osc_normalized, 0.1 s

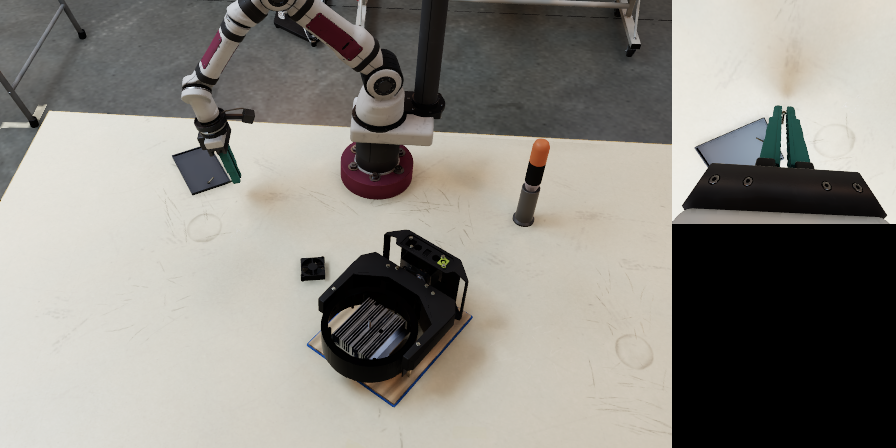R 89 -316 55, 0 23 -97, 100 6 2, 6. Camera 1338 30 1267, -68 -6 -73, -9 100 0

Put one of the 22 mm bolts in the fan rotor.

[0.097, 0.111, 0.001, 0.143, -0.003, 0.002, 1.00]
